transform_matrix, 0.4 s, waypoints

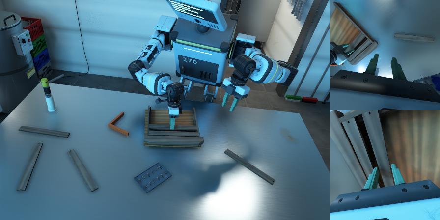R 561 2 47, 17 8 -98, -90 -38 -19, 36. L 562 259 267, 13 -7 -99, 50 87 0, 36. Base. Camera 1514 260 937, -74 -24 -63, -36 93 7
right matrix: 0.392 -0.903 0.173 0.561 -0.920 -0.384 0.079 0.002 -0.005 -0.190 -0.982 0.047; gripper: 0.036
left matrix: -0.858 0.498 0.125 0.562 0.493 0.867 -0.073 0.259 -0.145 -0.001 -0.989 0.267; gripper: 0.036
base: 0.000 0.000 0.000

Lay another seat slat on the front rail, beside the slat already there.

right matrix: 0.392 -0.899 0.195 0.565 -0.920 -0.381 0.091 0.014 -0.008 -0.215 -0.977 0.048
left matrix: -0.858 0.498 0.125 0.562 0.493 0.867 -0.072 0.259 -0.144 0.000 -0.990 0.267
